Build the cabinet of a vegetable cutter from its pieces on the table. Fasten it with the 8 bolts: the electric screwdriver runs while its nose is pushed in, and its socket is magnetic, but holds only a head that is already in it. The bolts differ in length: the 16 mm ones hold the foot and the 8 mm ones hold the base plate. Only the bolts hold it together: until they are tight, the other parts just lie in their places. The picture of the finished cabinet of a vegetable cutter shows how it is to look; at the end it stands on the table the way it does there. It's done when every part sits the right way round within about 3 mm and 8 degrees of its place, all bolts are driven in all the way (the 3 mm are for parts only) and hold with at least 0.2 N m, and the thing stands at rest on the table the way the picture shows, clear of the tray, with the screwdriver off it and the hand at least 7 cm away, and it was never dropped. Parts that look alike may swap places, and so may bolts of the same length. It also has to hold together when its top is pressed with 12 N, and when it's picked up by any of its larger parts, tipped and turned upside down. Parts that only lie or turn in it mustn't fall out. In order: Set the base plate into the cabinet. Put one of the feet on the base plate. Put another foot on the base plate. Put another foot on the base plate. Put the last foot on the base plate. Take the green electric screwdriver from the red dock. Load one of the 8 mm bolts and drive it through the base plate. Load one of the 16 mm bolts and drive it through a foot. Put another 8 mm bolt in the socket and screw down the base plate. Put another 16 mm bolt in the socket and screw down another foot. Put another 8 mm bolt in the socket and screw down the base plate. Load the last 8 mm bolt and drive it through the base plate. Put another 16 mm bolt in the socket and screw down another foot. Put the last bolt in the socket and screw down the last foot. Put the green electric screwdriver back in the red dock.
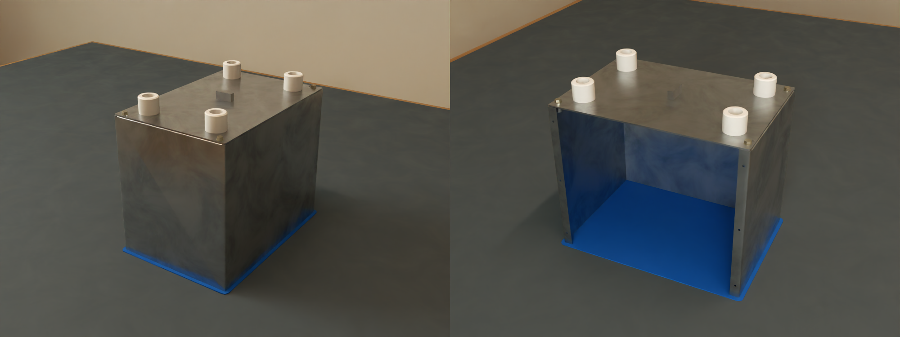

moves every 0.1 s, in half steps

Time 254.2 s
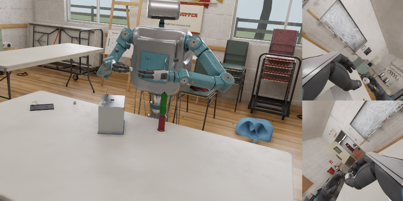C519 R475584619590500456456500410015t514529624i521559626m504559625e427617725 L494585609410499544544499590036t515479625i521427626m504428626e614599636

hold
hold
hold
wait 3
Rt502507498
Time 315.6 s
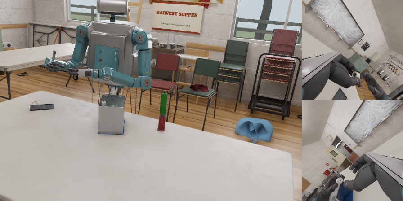C519 R362604681590500457457500410036t515521625i521572625m504573625e360623787 L382604672410500543543499590015t515469625i521439626m504440625e497627706

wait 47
Lt501494499
hold
hold
hold
hold
hold
hold
hold
hold
hold
hold
hold
hold
hold
hold
hold
hold
hold
hold
hold
hold
hold
hold
hold
Lt500493498
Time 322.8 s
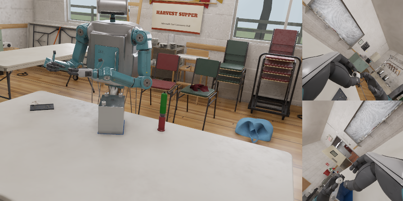C519 R362604681590500457457500410036t515521625i521572625m504573625e360623787 L382604672410500543543499590015t515470625i521439626m504440625e497626706

hold
hold
hold
R496498500503498508500 L513502489495504494500
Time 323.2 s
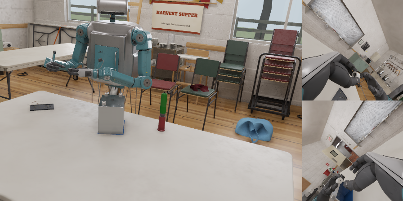C519 R362604681590500457457500410036t515521625i521572625m504573625e360623787 L382604672410500543543499590015t514469625i521439626m504440625e497626706

R488496501506496519500 L533504472487508489500
R482494502507496529500 L548504458480512484500
R480492502508494533500 L555506452476514481500
R480492504510494535500 L559508449474516479500
